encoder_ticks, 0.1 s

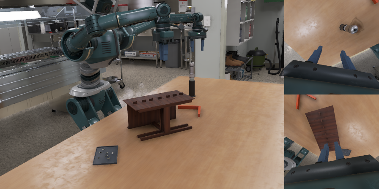R joints 113 28 -102 65 -72 99 -18, 559 -200 366, -1 -1 -100, 81 -59 0, 20. L joints 127 65 -126 78 -75 92 -38, 473 479 299, 0 0 -100, -72 -69 0, 60. Torso joints 399. Base. Camera 1142 -1370 595, -50 82 -29, 86 50 -5
3339,2369,893,2788,1234,3178,1844,20,3491,2785,619,2932,1192,3093,1615,60,399,0,0,2048

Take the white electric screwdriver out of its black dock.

3339,2369,893,2789,1235,3178,1845,20,3492,2786,619,2932,1192,3093,1614,60,399,-1,-30,2049
